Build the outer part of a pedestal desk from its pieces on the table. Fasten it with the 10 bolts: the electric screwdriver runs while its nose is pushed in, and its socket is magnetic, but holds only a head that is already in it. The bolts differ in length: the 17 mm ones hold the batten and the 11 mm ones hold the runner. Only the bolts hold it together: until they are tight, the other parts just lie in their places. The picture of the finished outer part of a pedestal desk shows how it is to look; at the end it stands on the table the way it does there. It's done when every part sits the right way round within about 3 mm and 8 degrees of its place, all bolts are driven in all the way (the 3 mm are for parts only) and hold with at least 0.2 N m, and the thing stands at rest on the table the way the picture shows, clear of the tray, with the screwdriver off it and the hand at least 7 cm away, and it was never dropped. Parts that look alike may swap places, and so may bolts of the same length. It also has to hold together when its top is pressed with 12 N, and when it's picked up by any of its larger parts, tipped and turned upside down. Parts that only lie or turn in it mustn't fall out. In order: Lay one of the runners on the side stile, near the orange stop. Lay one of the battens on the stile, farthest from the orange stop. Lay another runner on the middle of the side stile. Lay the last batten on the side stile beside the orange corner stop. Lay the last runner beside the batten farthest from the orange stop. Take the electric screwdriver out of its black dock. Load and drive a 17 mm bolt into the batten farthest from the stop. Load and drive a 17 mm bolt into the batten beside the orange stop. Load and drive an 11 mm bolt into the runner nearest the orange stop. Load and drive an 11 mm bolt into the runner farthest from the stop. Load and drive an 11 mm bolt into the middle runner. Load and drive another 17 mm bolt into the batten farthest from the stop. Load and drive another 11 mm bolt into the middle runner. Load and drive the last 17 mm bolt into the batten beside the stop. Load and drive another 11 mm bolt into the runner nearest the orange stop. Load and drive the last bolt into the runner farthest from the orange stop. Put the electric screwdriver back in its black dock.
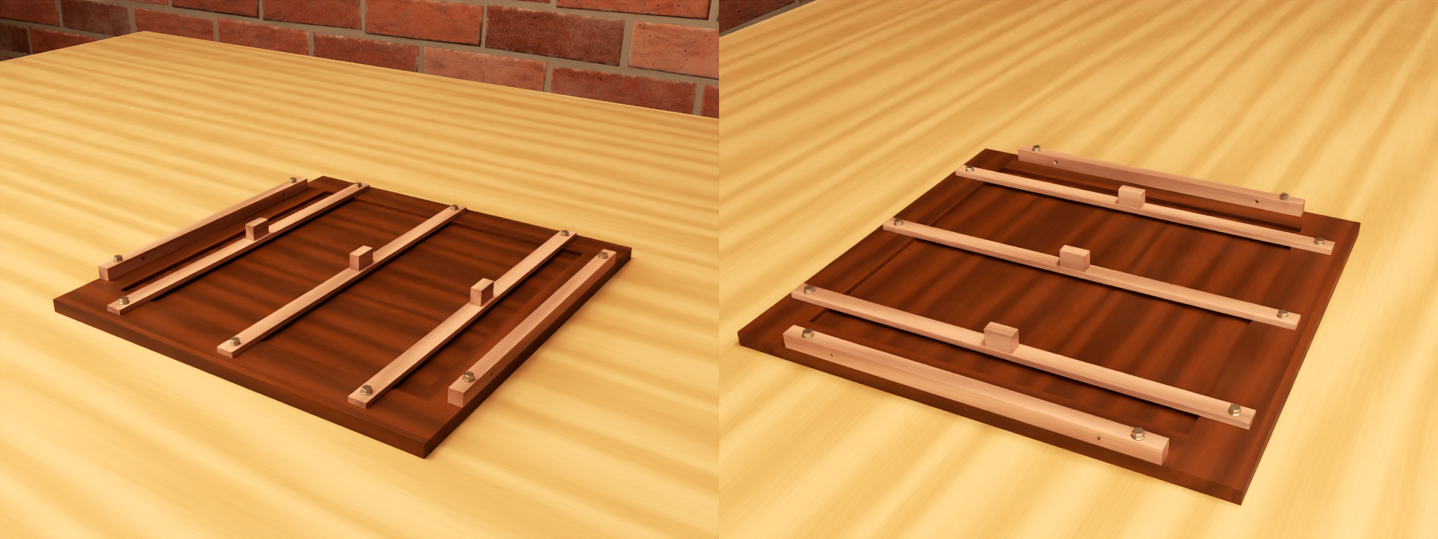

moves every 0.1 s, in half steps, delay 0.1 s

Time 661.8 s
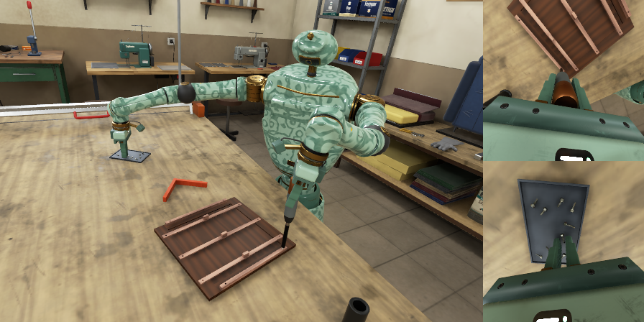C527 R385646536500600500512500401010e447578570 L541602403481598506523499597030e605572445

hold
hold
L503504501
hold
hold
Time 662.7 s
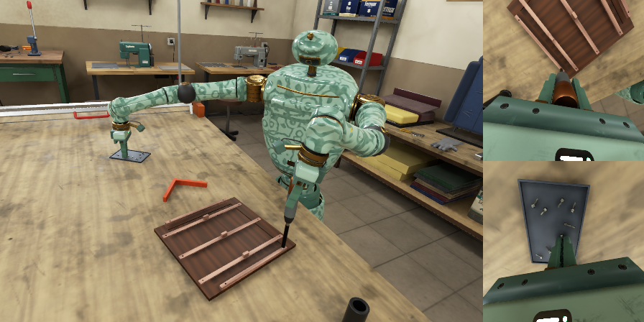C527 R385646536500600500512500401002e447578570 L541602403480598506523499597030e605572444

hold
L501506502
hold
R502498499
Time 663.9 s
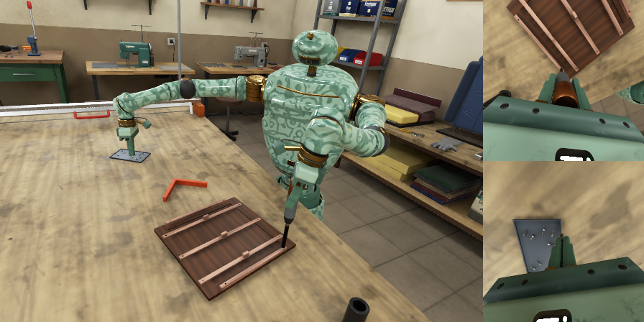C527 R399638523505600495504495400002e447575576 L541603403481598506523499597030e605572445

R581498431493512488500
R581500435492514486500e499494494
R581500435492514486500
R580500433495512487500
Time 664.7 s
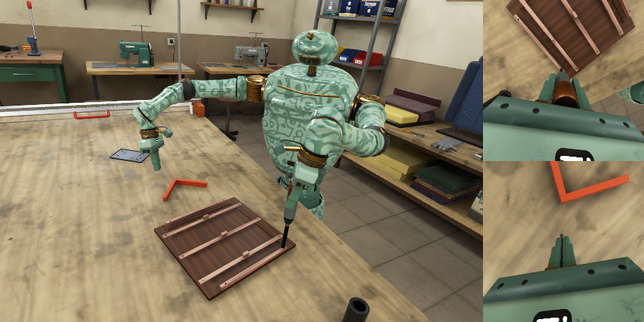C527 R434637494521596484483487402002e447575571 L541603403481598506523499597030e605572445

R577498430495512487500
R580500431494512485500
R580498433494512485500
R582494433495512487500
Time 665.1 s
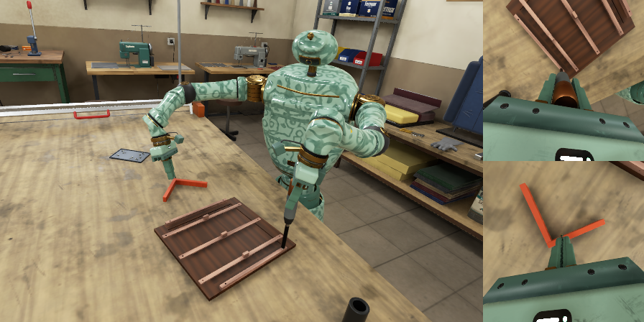C527 R451637479529593478472486405002e448577563 L541603403480598506523499597030e605572445

R580494433495512487500
R579496436495512487500e511502454
R577498435496512486500 L501506502
R577496430496512486500
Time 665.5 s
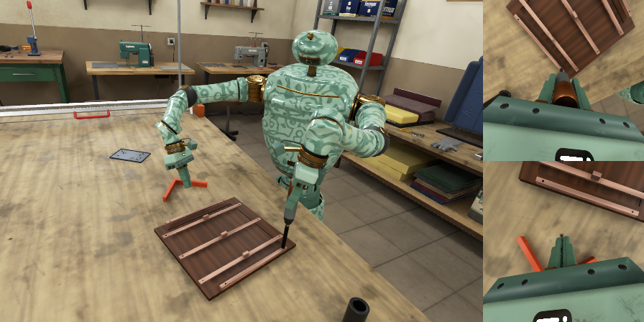C527 R468636465536589472462486408002e450578553 L541603403480598506523499597030e605572445

R579496430496512486500
R581494431495512487500
R580496431496510486500 L500506500
R576498433496510486500
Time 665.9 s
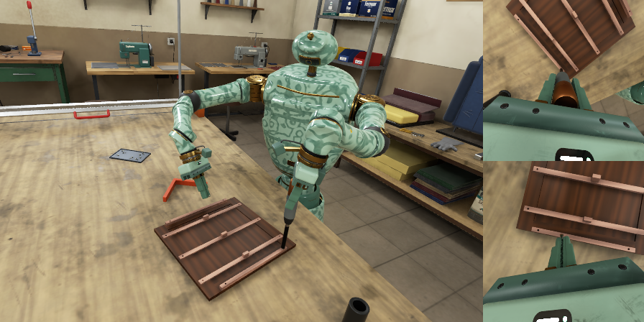C527 R486635449542584467453489412002e455580540 L541603403480598506523499597030e606572444

R576498433496512484500
R578496432496512484500 L501506502
R576496433496510486500
R572496435496510486500
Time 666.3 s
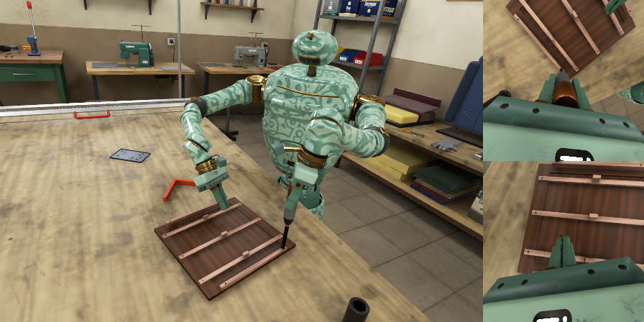C527 R503635435549579462445494417002e463583528 L541603403481598506523499597030e605572445

R566500440496510486500 L502506499
R560504446497508488500e549508457
R554510453498508490500
R545514462499506492500 L501506502
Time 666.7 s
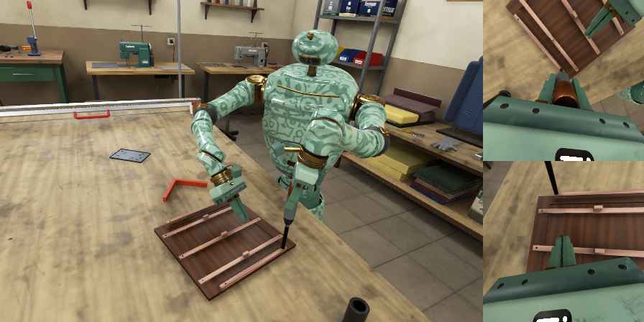C527 R518635422554573458440498420002e475586517 L541603403480598506523499597030e606572445

R530520472499504494500
R515526485
R506524493 L500506500
R501516497
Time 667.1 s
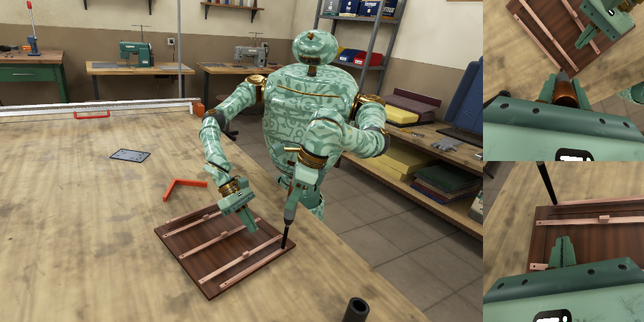C527 R524640417556571457438501422002e483589511 L541604403480598506523499597030e606573445

R500508500
hold
R498500501
L501506502
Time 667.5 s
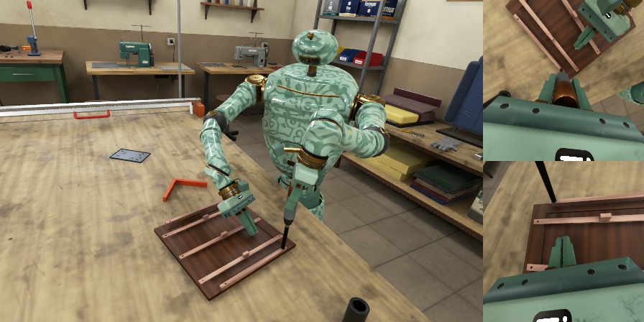C527 R524642417555571456438500422002e484590511 L541604403481598506523499597030e605572445

R500500500
hold
L502506499
R500502500
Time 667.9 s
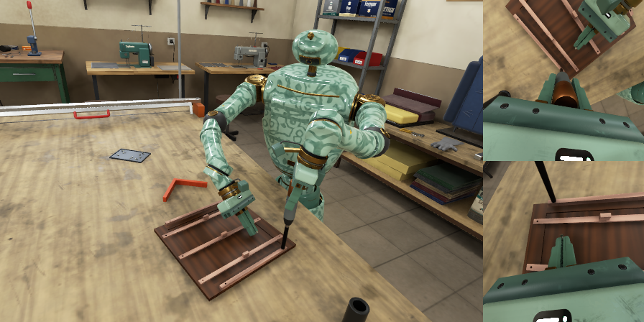C527 R524642417555571456438500422002e484591511 L541604403480598506523499597030e606573445

R500506500
R500508500
R500506500 L501506502
R501506502
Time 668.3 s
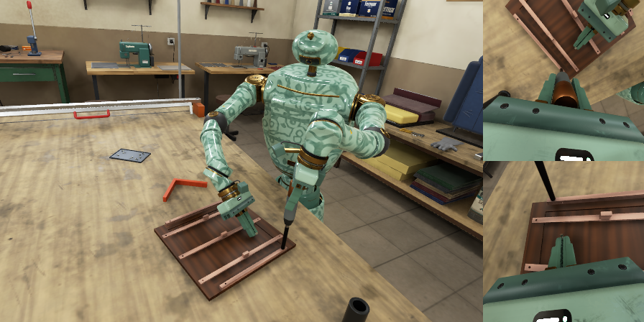C527 R523643417555571456438500422002e485591511 L541604403480598506523499597030e606573445

R501510502 L500506500
hold
L500508500
hold
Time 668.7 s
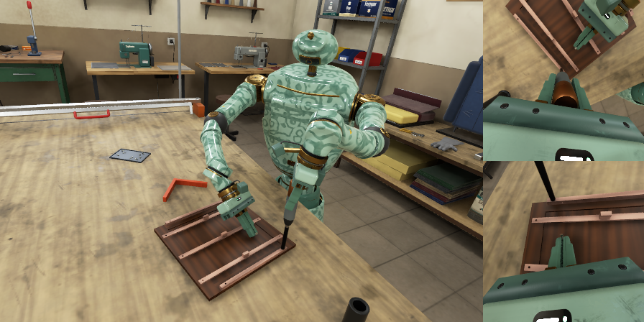C527 R523643417556570456438500422002e485592511 L541604403480598506523499597030e606573445

hold
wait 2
Re508524503
hold
hold
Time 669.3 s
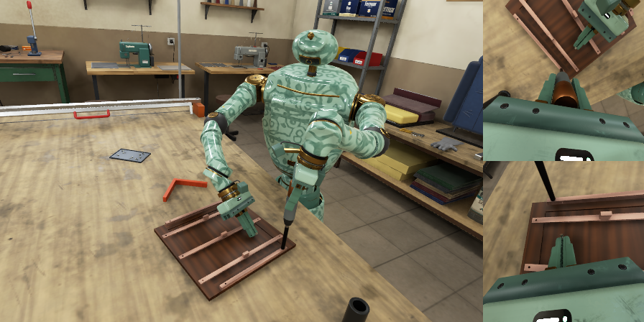C527 R523643417556570456438500422002e485593512 L541604403480598506523499597030e606573445

hold
hold
hold
hold
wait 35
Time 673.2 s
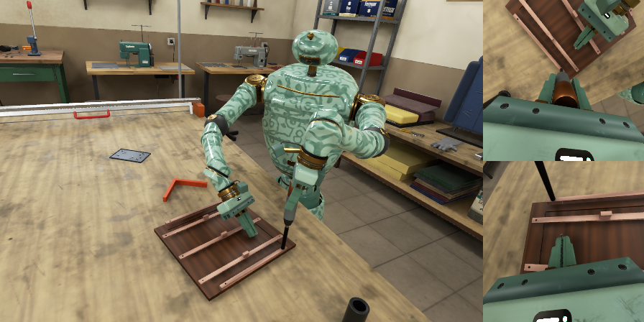C527 R523643417556570456438500422002e485594512 L541604403480598506523499597030e606573445

hold
L500502500
L500496500
L500488500
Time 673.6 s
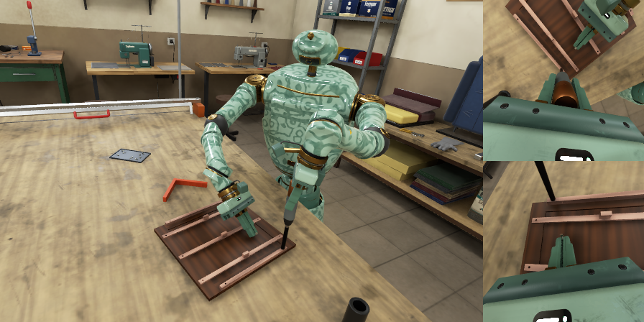C527 R523643417556570456438500422002e485594512 L541604403480598506523499597030e606573445

L500480500
L498470501
L496470502
R501504502 L489468511503494503500
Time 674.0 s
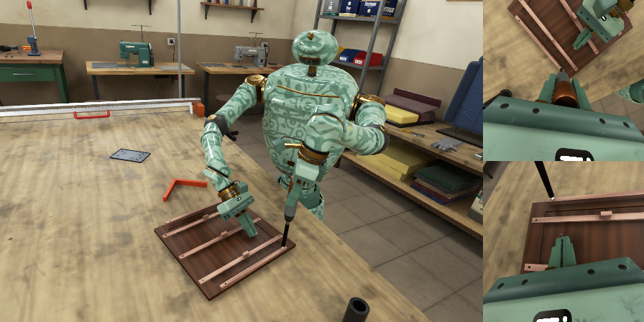C527 R523643417556570456438500422002e485594512 L541600403481598506523499597030e605570445

R501492502 L477462527507486506500
R492472512498500501500 L462458544508478509500
R479450526495498498500 L452458562512474512500
R463446546491496495500 L449462574515472515500
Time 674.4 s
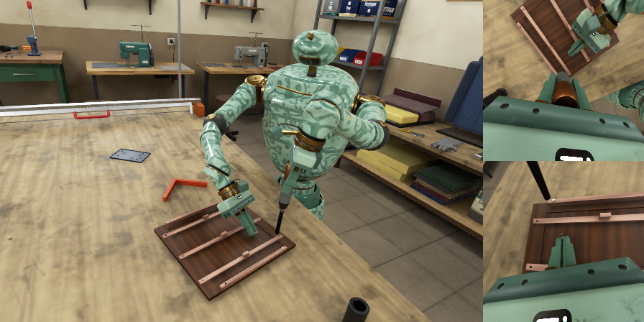C527 R523641417555571456438500422002e483593513 L536593408476597508513495599030e604567445

R451454560488494492500 L450464576513470516500
R444464567485492491500 L450464576513468516500
R440472569486492493500 L449460574512470517500
R438474570486494493500 L448460572510470518500
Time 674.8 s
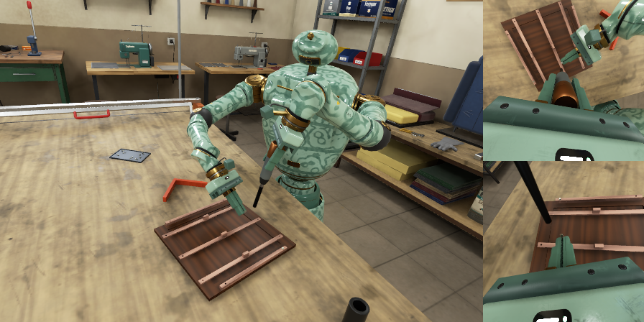C527 R513631429560564452440495420002e468593527 L525585424463592510492486599030e605567445

R440476569486494493500 L447464570510470518500
R445478565486494493500 L449470563510474518500
R449480559486494493500 L454476556507478517500
R458484548489496494500 L462486544504482514500
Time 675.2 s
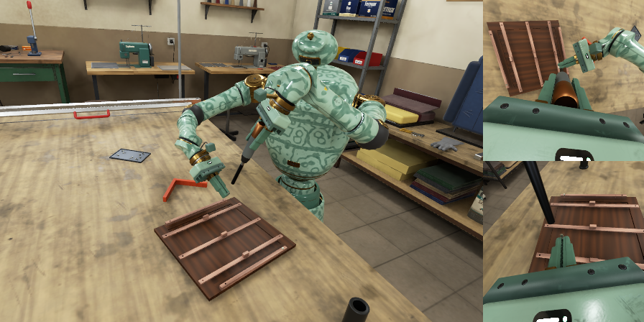C527 R499626443564556447443489419002e458595544 L513577439450586507473477593030e603567445

R468486537492496497500 L471496534501488508500
R479490526495496498500 L481504521502494504500
R486494519 L491508508
R494498511 L497506503e494514502
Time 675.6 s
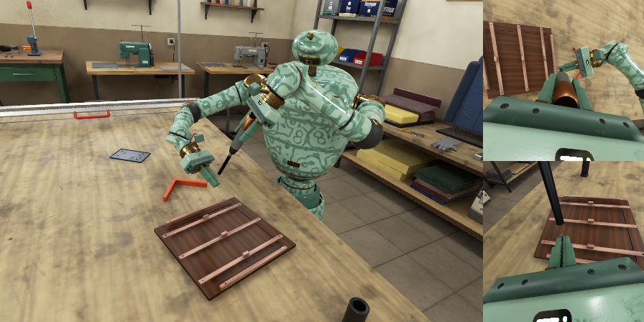C527 R492623452567550446444485418002e454596554 L506576446444583503465473590030e600567447

L501502502501500502500
L501498502
hold
hold
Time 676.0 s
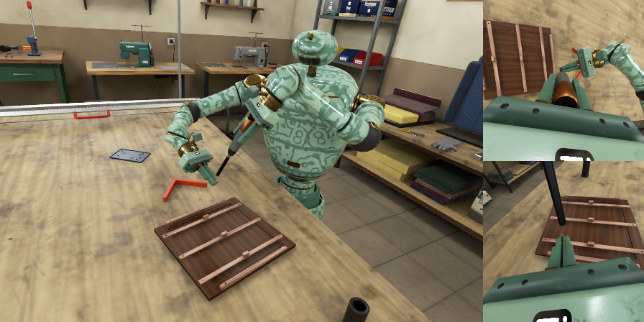C527 R491623453567550446445486418002e454596555 L505578447443582503465473590030e599569447

hold
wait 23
R501498502497500499500
hold
R503498501500500500500
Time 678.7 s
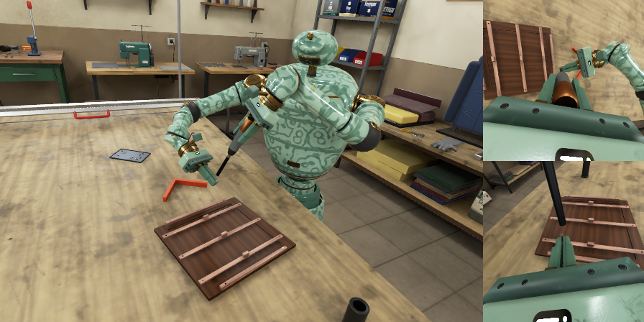C527 R491623453568549445445485418002e454596555 L505578447444582503465473590030e599569447

hold
hold
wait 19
L503502501
L503512503
